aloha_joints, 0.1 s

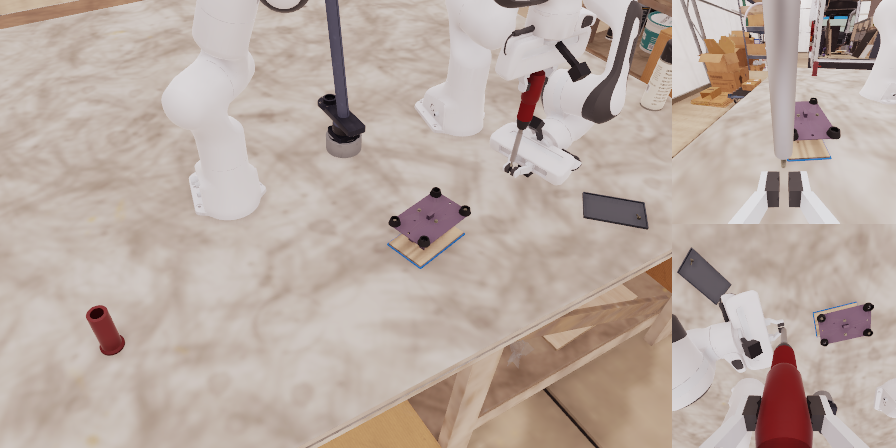R joints 38 21 23 86 -8 74 62, 427 193 1130, 0 0 -100, 0 -100 0, 37. L joints -76 37 67 155 78 47 -166, 425 204 900, 18 -97 -18, -98 -18 0, 7. Camera 1107 -635 1705, -63 34 -70, 48 88 0
[-1.325, 0.645, 1.175, 2.710, 1.366, 0.826, -2.903, 0.09, 0.658, 0.368, 0.397, 1.505, -0.146, 1.298, 1.075, 0.46]

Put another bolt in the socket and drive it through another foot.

[-1.325, 0.645, 1.176, 2.710, 1.366, 0.826, -2.903, 0.11, 0.660, 0.366, 0.398, 1.484, -0.144, 1.321, 1.073, 0.34]
